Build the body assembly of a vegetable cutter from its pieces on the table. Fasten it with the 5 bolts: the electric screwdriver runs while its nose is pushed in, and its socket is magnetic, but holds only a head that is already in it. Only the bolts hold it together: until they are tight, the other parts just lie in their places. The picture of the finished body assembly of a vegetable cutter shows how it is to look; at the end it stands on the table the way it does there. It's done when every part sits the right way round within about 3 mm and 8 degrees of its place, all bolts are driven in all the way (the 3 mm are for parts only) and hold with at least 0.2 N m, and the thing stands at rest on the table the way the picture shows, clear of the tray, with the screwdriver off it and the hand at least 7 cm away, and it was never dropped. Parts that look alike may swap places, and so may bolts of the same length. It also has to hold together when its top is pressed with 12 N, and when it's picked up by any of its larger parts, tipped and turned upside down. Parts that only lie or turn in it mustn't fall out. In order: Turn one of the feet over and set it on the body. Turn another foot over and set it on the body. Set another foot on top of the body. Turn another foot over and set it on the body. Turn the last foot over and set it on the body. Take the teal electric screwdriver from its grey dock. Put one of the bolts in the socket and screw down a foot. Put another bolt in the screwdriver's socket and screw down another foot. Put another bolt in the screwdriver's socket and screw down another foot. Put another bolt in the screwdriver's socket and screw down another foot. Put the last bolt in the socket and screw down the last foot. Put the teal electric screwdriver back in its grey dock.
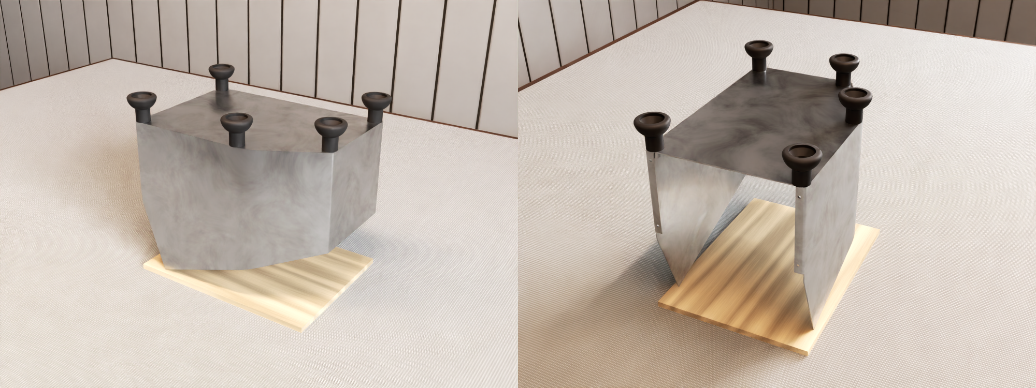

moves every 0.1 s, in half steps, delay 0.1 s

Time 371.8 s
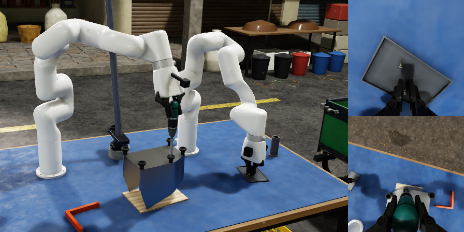C520 R511625609527592472426501433035e393579660 L601715677500600500574500433012e546581723

hold
hold
hold
hold
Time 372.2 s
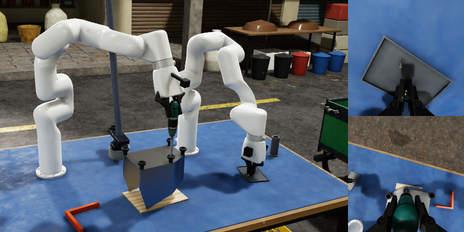C520 R511625609527592472426501433035e393579660 L601715677500600500574500433006e546581723

hold
hold
hold
hold
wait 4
